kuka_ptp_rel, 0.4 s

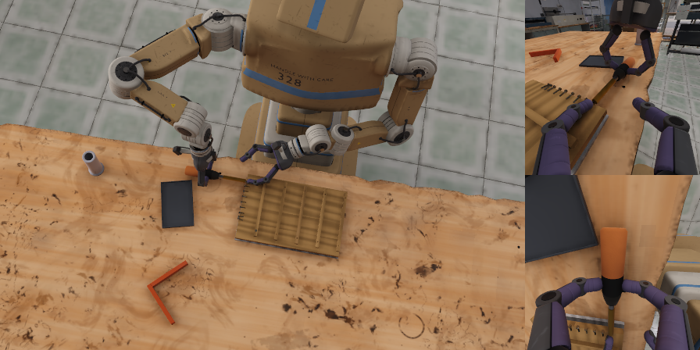R joints 103 50 -108 128 -70 -8 -11, 345 -270 18, 14 11 -99, -99 5 -13, 23, tips 0 -20 130, 0 20 130. L joints 14 5 -59 110 -11 -40 106, 314 -151 35, 42 -83 -36, -89 -45 -1, 59, tips 0 38 146, 0 -38 147. Torso joints 388. Base. Camera 995 -35 1742, -37 -4 -93, -16 99 2

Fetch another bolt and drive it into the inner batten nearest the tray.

R: PTP_REL {A1 0.03, A2 1.24, A3 -0.08, A4 0.13, A5 0.01, A6 0.05, A7 -1.12}
R: GRIP(7.4)
R: SET_thumb({thumb_x 0.0, thumb_y 1.2, thumb_z -0.4})
R: SET_index({index_x 0.0, index_y -0.7, index_z 1.5})
L: PTP_REL {A1 0.69, A2 -0.50, A3 0.51, A4 0.97, A5 -1.17, A6 -1.64, A7 1.12}
L: GRIP(59.3)
